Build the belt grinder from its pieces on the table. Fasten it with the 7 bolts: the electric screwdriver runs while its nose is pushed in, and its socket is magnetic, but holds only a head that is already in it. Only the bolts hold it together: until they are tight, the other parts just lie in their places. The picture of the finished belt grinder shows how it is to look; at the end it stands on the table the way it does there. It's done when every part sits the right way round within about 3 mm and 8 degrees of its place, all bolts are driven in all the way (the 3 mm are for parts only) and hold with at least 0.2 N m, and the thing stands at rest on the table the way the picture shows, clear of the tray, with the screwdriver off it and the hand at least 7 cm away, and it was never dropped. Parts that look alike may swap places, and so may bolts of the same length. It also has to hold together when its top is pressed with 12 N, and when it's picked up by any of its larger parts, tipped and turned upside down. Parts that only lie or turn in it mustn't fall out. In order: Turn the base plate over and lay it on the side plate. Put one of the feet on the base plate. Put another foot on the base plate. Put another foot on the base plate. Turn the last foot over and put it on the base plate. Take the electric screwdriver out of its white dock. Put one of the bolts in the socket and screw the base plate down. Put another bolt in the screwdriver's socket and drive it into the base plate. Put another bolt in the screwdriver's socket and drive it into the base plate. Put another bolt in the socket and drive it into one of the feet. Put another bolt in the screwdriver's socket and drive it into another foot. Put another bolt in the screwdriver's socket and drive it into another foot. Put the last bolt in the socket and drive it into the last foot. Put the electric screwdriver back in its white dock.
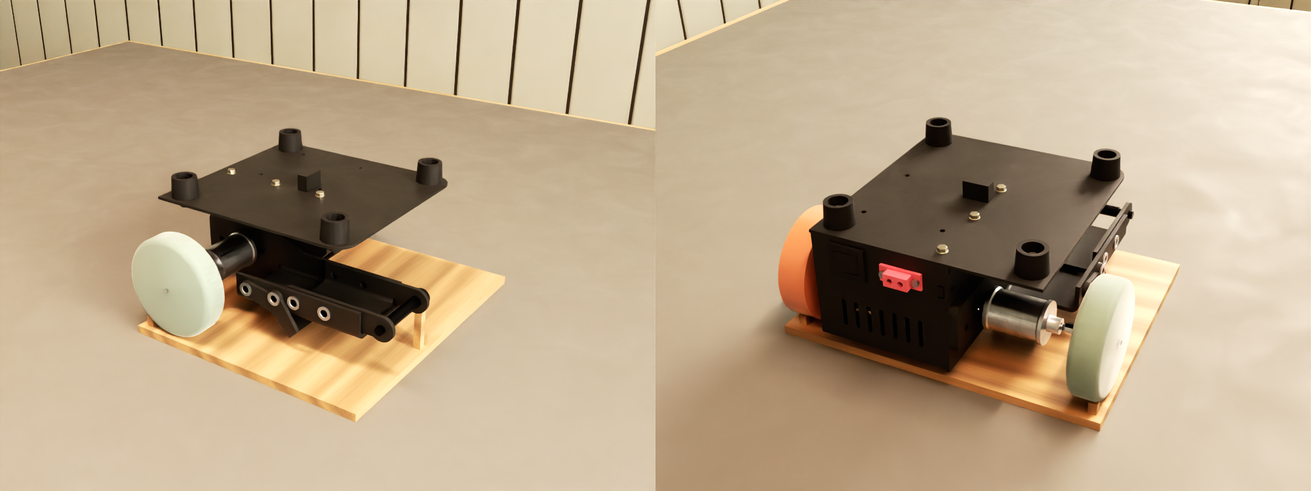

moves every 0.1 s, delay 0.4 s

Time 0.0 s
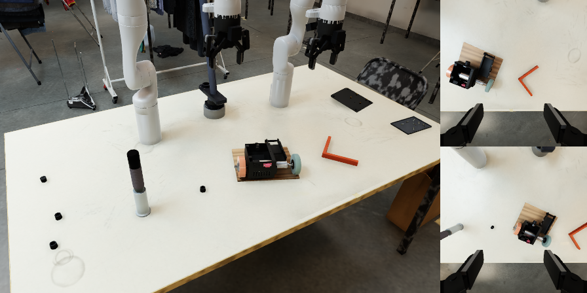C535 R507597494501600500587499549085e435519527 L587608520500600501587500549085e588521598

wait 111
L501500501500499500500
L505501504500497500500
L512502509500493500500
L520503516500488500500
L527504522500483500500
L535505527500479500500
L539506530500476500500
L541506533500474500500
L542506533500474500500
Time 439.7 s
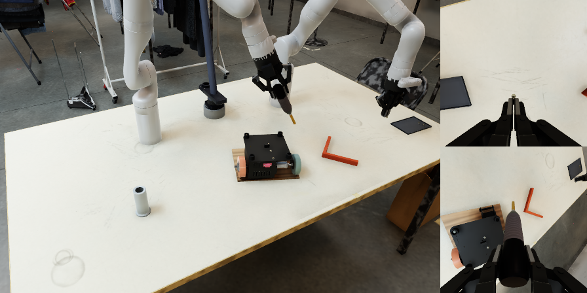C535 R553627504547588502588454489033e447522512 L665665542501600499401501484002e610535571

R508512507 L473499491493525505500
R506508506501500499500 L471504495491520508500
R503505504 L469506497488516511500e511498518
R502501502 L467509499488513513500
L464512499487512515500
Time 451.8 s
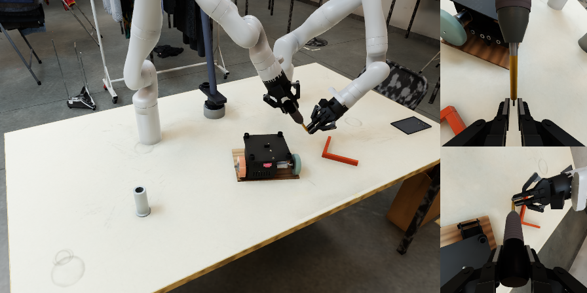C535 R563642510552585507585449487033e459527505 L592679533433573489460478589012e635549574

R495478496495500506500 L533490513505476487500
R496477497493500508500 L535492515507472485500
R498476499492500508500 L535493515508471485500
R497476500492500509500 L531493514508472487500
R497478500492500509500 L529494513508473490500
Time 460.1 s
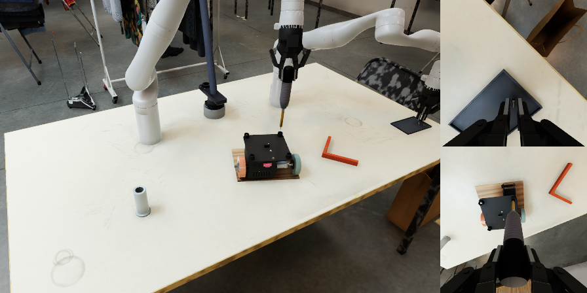C535 R557611509501594466600499499033e480532523 L725689574500600502595501468010e652584558

L500505501
L500504501
L500505501
L500500500
hold
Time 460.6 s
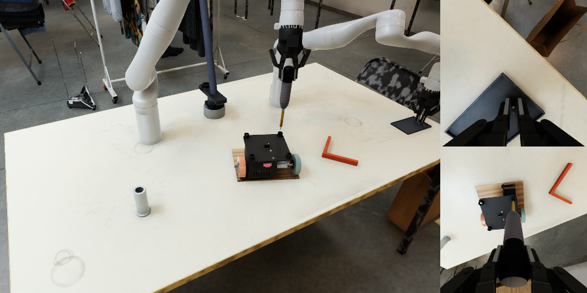C535 R557611509501594466600499499033e480532523 L726691575500600502594501467010e653585558

hold
L500500500
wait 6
L500500500500500500495
L500500500500500500495
L500500500500500500495
hold
hold
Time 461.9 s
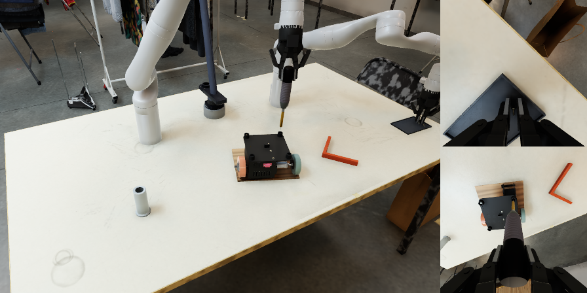C535 R557611509501594466600499499033e480532523 L726692575500600502594501467010e653585558

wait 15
L498499501
L496499502
L495499502
L495499501500500500504
L497500501
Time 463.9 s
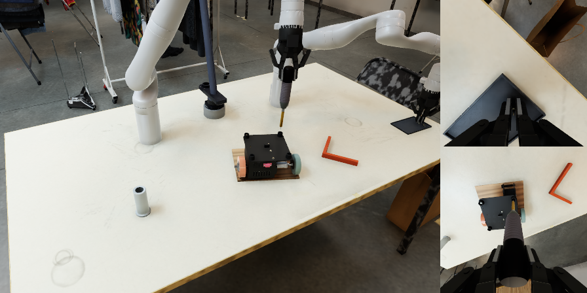C535 R557611509501594466600499499033e480532523 L726692575500600502594501467006e653585558

L499500501
hold
hold
hold
L500499500
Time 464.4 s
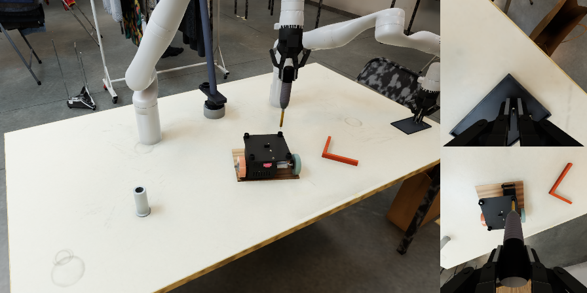C535 R557611509501594466600499499033e480532523 L724692576500600502594501467010e652584557

L500497500
L500494499
L498490496
L496489491
L496490489
L496493490
L498496494
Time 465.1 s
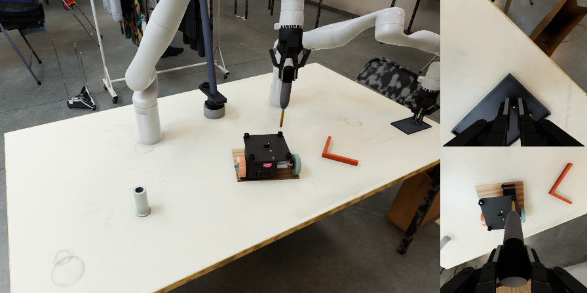C535 R557611509501594466600499499033e480532523 L723690576500600502594501467010e652583558

L499498497
hold
hold
hold
hold
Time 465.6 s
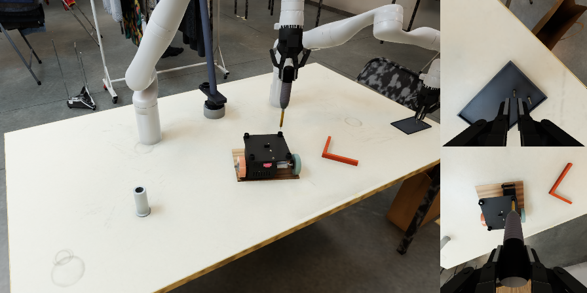C535 R557611509501594466600499499033e480532523 L722686571500600502594500467010e649580556

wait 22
L500501500
L501502500
L501505500
L500506500500499500500
L500506500
L500506500
L500506499
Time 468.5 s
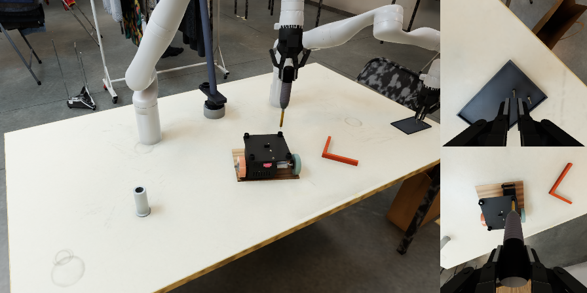C535 R557611509501594466600499499033e480532523 L722687571500600502594501467010e649581556

L500505500
L500504500
L500504500
L500505500
L501504500
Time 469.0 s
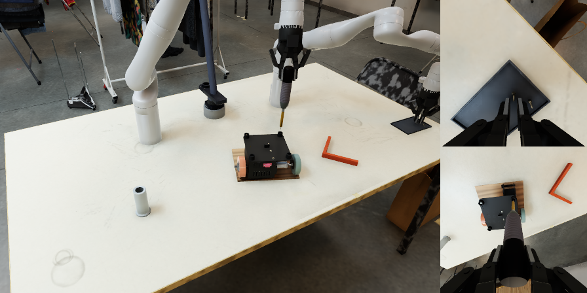C535 R557611509501594466600499499033e480532523 L722690571500600502595501468010e650582555

L500504500
L500504500
L500500500
hold
hold
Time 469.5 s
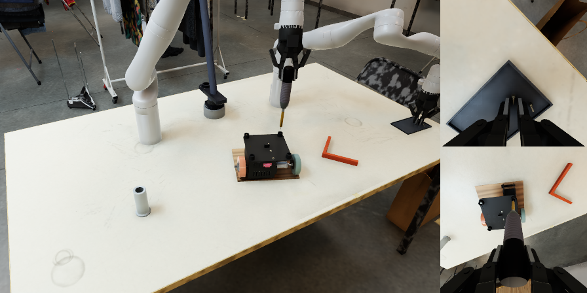C535 R557611509501594466600499499033e480532523 L722692571500600502595501468010e650583555

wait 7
L499501500500500500490
hold
hold
hold
hold
hold
hold
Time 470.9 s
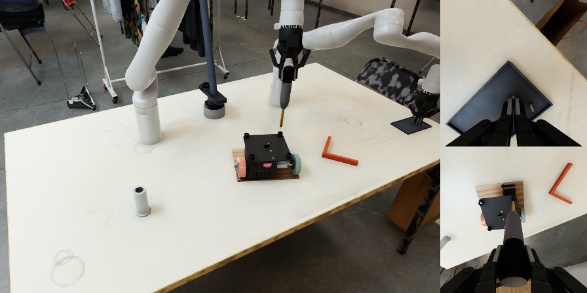C535 R557611509501594466600499499033e480532523 L722692571500600502595501468002e650583555

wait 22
R500500500
R500502500
R500504500
R500504500
R500504500
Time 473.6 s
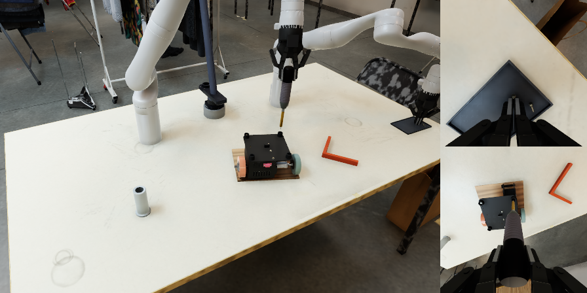C535 R557611509501594466600499499033e480532523 L722692571500600502595501468002e650583555

R500504500
R501504500
R501503500
R500504500
R500504500
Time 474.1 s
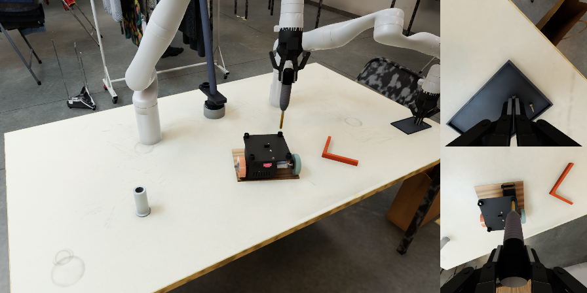C535 R558614509501594466600499499033e480532523 L722692571500600502595501468002e650583555

R500504499
R500503500
R500504500
R501503500
R501503500
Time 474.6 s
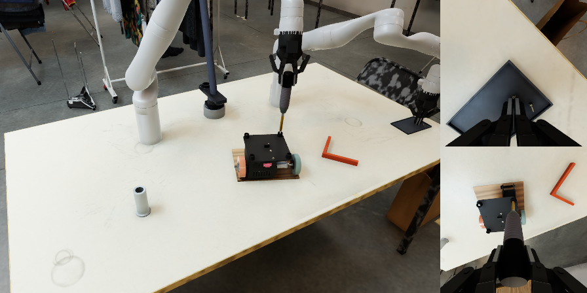C535 R558616509501594466600499499033e481532523 L722692571500600502595501468002e650583555

R500503500
R500503500
R500499500 L500500500
hold
hold
